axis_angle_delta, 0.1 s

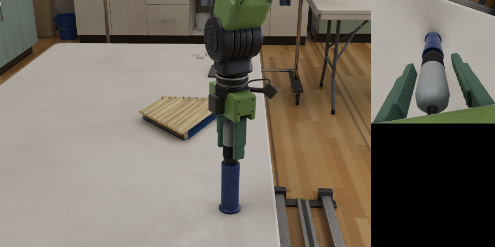R 722 181 902, 0 0 -100, -96 -29 0, 56. Base. Camera -230 391 1381, 91 -11 -39, -13 -99 -2

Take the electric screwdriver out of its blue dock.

position: 0.0 0.0 -0.1; rotation: -0.09 -0.93 0.36 0.2
base: 0.0 0.0 0.0
